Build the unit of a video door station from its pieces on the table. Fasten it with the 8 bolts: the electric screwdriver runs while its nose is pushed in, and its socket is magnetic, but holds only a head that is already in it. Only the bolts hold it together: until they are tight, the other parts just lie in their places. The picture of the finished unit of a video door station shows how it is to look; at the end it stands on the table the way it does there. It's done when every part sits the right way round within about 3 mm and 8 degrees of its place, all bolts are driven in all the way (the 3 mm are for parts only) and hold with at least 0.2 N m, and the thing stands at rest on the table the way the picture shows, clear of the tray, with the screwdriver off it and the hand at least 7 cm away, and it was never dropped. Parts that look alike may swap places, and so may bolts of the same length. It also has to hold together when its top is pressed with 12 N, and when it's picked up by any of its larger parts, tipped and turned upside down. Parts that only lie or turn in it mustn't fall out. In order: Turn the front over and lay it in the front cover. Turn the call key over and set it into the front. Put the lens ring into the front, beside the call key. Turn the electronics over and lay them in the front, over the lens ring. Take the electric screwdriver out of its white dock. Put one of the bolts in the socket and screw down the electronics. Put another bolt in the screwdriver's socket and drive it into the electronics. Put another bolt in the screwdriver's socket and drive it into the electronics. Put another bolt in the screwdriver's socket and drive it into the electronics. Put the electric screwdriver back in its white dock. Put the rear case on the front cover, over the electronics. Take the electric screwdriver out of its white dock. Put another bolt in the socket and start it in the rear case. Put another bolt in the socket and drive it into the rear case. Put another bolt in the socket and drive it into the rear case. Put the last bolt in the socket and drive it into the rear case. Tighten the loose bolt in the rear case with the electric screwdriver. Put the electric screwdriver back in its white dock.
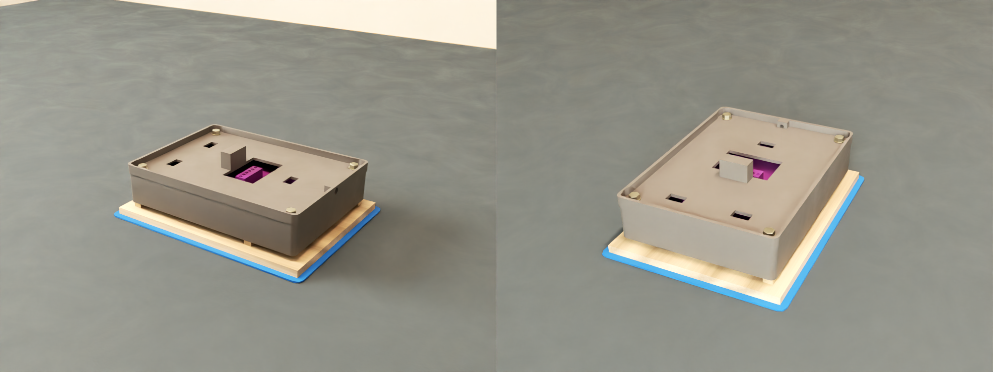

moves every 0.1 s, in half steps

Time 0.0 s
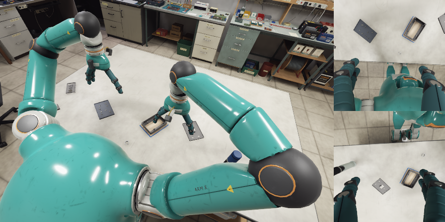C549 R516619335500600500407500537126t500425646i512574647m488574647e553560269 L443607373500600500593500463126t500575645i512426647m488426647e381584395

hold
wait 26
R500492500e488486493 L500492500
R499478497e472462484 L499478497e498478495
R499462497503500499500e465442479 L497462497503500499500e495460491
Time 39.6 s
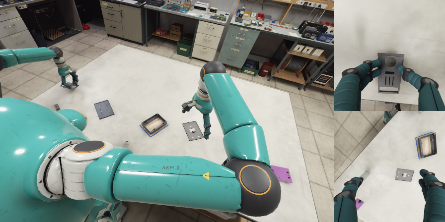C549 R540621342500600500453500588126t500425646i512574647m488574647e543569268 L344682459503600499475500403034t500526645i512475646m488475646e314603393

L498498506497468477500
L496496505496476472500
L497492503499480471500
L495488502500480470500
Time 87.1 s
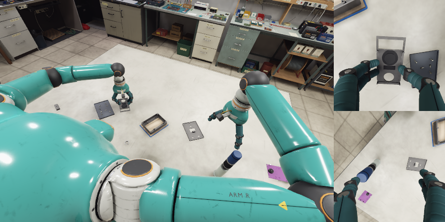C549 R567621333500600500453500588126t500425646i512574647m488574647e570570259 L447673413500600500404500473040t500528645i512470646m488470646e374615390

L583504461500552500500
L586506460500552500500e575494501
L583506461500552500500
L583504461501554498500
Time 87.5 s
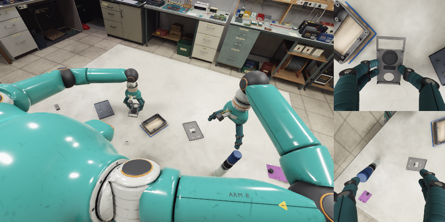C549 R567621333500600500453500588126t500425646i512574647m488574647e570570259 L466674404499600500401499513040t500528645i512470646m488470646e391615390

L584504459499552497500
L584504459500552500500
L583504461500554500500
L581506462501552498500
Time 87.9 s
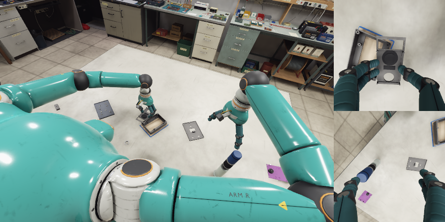C549 R567621333500600500453500588126t500425646i512574647m488574647e570570259 L484675396500600500414500551040t500528645i512470646m488470646e408614387

L574508464501548498500
L561510469500540500500
L549514477500530500500
L530516486501518498500
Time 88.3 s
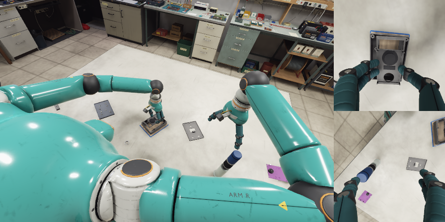C549 R567621333500600500453500588126t500425646i512574647m488574647e570570259 L497678389500600499431500572040t500527645i512470646m488470646e422613380

L513514495501508498500
hold
L500502500
L500500500500500500500
hold
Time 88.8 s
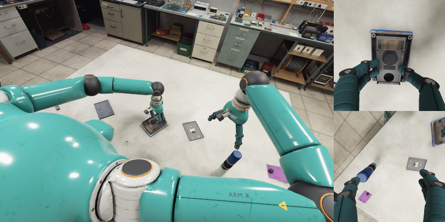C549 R567621333500600500453500588126t500425646i512574647m488574647e570570258 L498679389500600500432500574040t500528645i512470646m488470646e424614379

hold
L500500500
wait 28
L500502500502500501500
L500506500503500503500
L498512499506500507500
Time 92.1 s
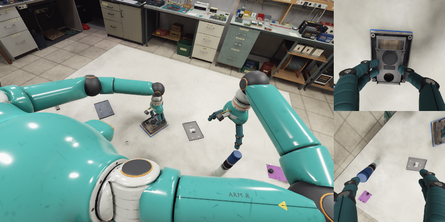C549 R567621333500600500453500588126t500425646i512574647m488574647e570570258 L497680389499600501432498573040t500528645i512470646m488470646e424614379

L496516498508500508500
L498518499508502506500
L500516500
L500512500502500501500
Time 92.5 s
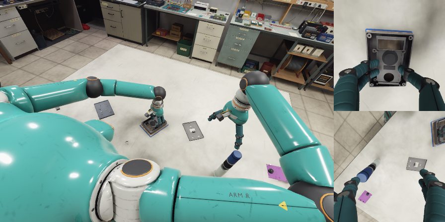C549 R567621333500600500453500588126t500425646i512574647m488574647e570570258 L497684389495600506433492574040t500528645i512470646m488470646e426615377

L501508498
L502504496498500499500
L501502498493500495500
L499502502492500492500
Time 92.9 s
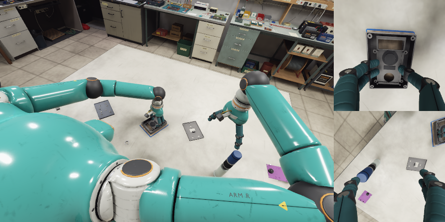C549 R567621333500600500453500588126t500425646i512574647m488574647e570570258 L497685389497600503433496574040t500528645i512470646m488470646e426616377

L499502502492500492500
L499502502493500495500
hold
hold
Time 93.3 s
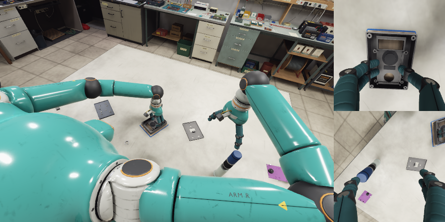C549 R567621333500600500453500588126t500425646i512574647m488574647e570570258 L497685389500600500433500574040t500528645i512470646m488470646e424617378

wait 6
L500502500
L500504500
L500506500
hold
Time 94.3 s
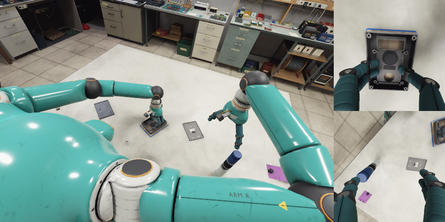C549 R567621333500600500453500588126t500425646i512574647m488574647e570570258 L497686389500600499433501574040t500528645i512470646m488470646e424617377

L500502500
hold
Lt500495499i500504499m500504499
Lt500500499i500501500m500501500
Lt500505500i500497500m500497500
L500502500500500500500t500506500m500496500
Lt500506501i500496500
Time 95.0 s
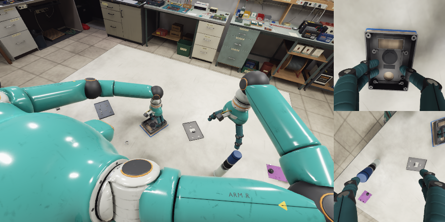C549 R567621333500600500453500588126t500425646i512574647m488574647e570570258 L497686389500600499432501574046t500532645i512469646m488469646e424617378

Lt500503501m500496501
Li500496501
Lm500496501
Li500496501
Li500496500m500496500
Lt500502500i500495500m500495500
hold
L501498498
L501492498t500503500i500495501m500495500
L503482499i500495501
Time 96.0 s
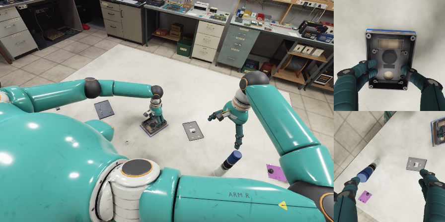C549 R567621333500600500453500588126t500425646i512574647m488574647e570570258 L497685389500600499433501574052t500535645i512466647m488466646e423617378

L503468499
L500464500t500499500i500501500m500501500
L500470500i500503499m500502500e497480512
L499482502m500503500
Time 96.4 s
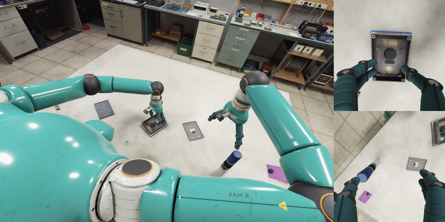C549 R567621333500600500453500588126t500425646i512574647m488574647e570570258 L497678389501600499433501574052t500534645i512466647m488465646e423613380

L500492500
Li500501500
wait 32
Lt500501501i500499501m500499501
Lt500511503i500490503m500490503
